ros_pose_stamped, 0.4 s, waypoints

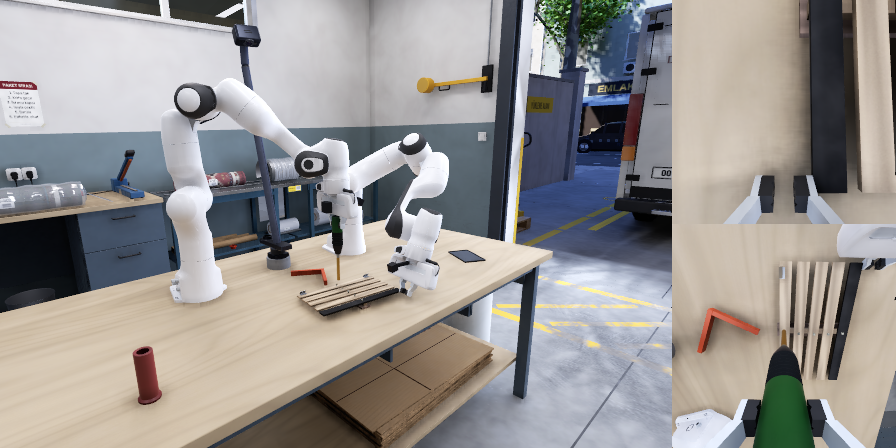R 372 17 1005, 0 0 -100, 99 -12 0, 37. L 577 136 786, -6 -39 -92, -99 14 0, 15. Camera 1359 -818 1316, -74 63 -23, 65 76 -3
right_pose: {position: {x: 0.3720, y: 0.0173, z: 1.0050}, orientation: {x: 0.748, y: 0.664, z: -0.001, w: 0.002}}
right_gripper: {position: 0.0367}
left_pose: {position: {x: 0.5771, y: 0.1363, z: 0.7861}, orientation: {x: 0.644, y: -0.738, z: 0.130, w: 0.152}}
left_gripper: {position: 0.0151}

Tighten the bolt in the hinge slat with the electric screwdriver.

right_pose: {position: {x: 0.3727, y: 0.0088, z: 0.9990}, orientation: {x: 0.748, y: 0.664, z: -0.001, w: 0.002}}
right_gripper: {position: 0.0000}
left_pose: {position: {x: 0.5771, y: 0.1364, z: 0.7861}, orientation: {x: 0.644, y: -0.738, z: 0.131, w: 0.152}}
